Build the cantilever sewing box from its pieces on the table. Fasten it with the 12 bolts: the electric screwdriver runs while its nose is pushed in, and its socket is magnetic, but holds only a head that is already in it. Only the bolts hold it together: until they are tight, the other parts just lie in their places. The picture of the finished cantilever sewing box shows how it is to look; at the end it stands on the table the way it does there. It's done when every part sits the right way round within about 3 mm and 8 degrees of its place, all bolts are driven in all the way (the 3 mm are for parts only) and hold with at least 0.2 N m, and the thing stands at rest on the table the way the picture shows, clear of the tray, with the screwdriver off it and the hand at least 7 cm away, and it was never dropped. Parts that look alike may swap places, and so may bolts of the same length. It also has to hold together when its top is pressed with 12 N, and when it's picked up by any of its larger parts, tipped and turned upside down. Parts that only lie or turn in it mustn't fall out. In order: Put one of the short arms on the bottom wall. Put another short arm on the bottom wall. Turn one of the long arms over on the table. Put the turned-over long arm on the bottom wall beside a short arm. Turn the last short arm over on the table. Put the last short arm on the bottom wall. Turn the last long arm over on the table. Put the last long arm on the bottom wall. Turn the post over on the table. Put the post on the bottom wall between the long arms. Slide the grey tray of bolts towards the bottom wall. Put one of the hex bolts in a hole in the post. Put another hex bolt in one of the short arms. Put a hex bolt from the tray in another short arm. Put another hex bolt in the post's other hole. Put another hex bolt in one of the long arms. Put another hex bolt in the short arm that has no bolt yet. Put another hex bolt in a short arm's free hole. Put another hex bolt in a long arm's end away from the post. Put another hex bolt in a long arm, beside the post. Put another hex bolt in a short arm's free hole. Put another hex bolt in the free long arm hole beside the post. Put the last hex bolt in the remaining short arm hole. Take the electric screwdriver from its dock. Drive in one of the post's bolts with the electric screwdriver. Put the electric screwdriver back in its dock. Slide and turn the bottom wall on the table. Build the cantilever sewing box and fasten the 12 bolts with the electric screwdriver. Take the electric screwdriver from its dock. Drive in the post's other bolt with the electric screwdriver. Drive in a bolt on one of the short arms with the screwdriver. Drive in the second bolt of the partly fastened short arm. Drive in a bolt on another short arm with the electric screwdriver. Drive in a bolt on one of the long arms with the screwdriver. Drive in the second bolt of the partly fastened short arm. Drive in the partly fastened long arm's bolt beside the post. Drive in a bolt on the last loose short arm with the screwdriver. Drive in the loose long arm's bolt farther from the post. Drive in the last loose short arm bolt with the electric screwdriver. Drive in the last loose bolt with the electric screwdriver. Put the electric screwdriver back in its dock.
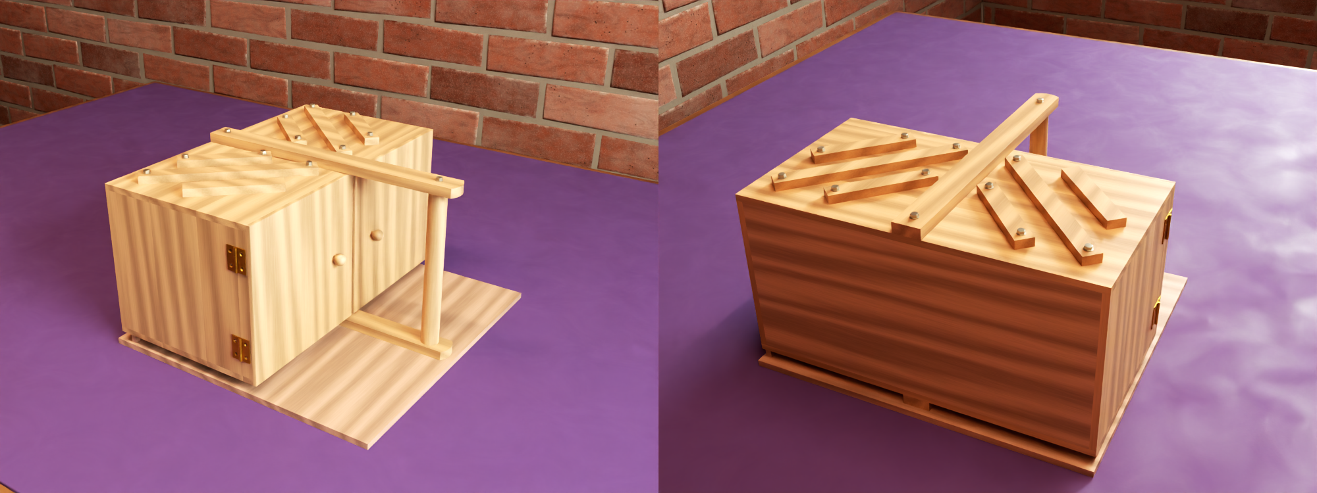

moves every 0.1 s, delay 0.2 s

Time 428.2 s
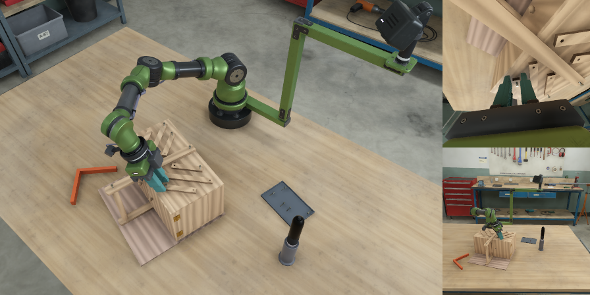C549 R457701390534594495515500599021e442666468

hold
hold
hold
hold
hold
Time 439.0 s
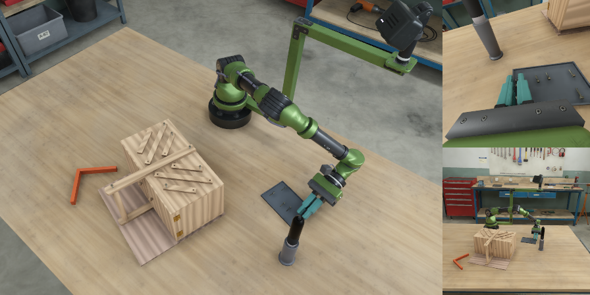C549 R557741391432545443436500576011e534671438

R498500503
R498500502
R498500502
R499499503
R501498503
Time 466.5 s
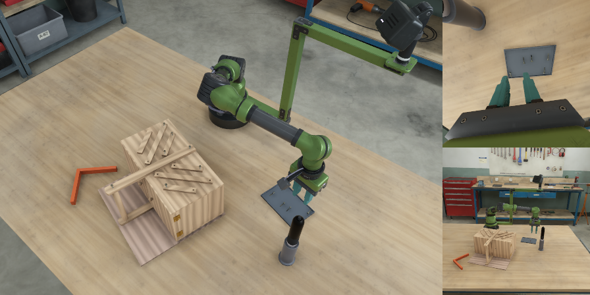C549 R558727394501600502429499571030e495661436

R504520499499497500500
R501512500
R500505500
hold
hold
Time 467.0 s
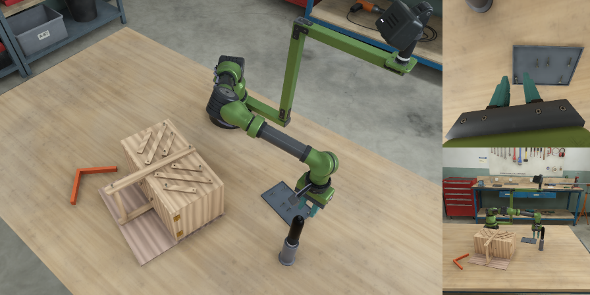C549 R562738393500600501425500566030e497666433

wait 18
R500500500500500500481
R500502500
R500504500500501501500
R500506500
R500507499500501500500
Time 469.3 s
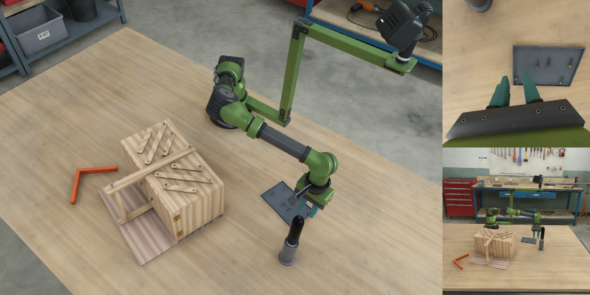C549 R562739393500600500425499566030e497667433

R501507499
R500507500500501500500
R500506500e498506498
R500506500
R500504501
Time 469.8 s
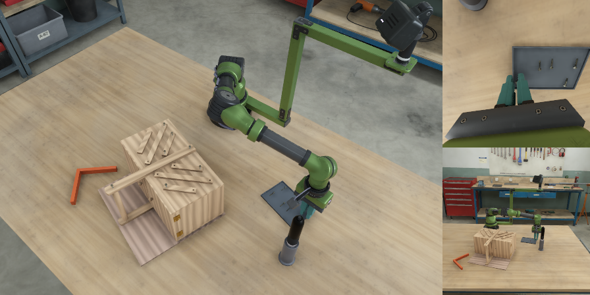C549 R562743393499600500426499567011e497669433

R500503502
R499501502
R498500502
R498500502
R498500503
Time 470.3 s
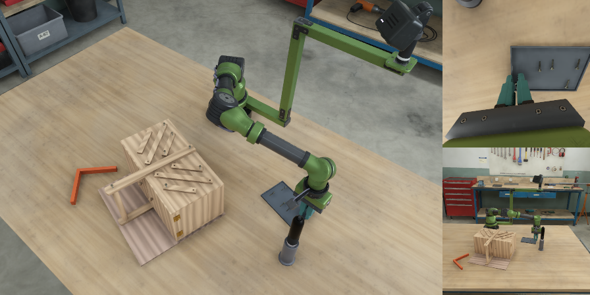C549 R561744394500600500426499567011e497670432

R498500503
R498500503
R498500503
R498499502
R498498501
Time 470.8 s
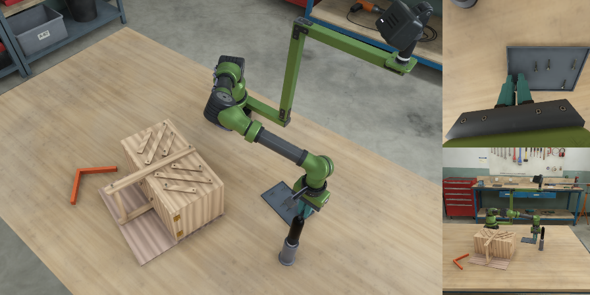C549 R561744395500600500426499567011e495669433

R499496501
R500496500
R501496499500500500519
R501496500500503500500
R500496501500508500500
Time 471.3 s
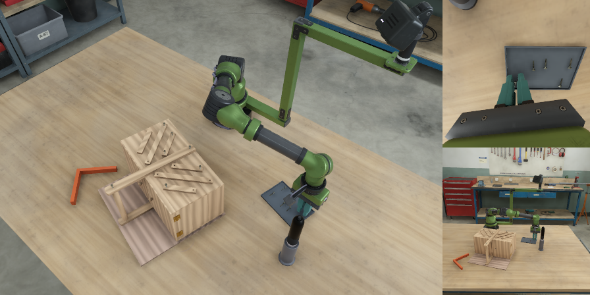C549 R560742396500600501426499567011e495668433

R499495501500514500500
R499493501500520500500e497498501
R499494501500520500500
R499496501500516500500
R499497501500510500500
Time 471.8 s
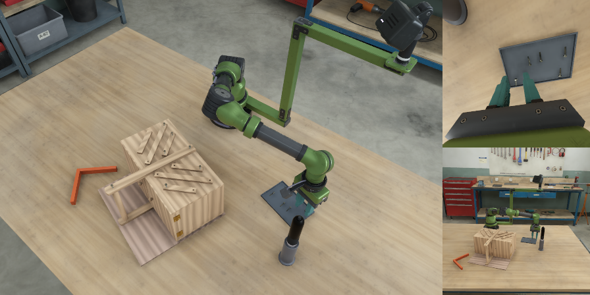C549 R560740396500600500444500583030e494667434

hold
hold
hold
hold
hold
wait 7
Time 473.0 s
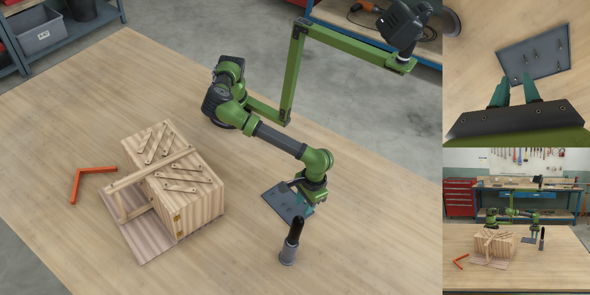C549 R560739396500600500455500589030e494666434

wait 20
R500500500500500500480
R500502500
R500504499
R500507499500501500500
R501509499500502500500
R501509499
R500507499
R500506500
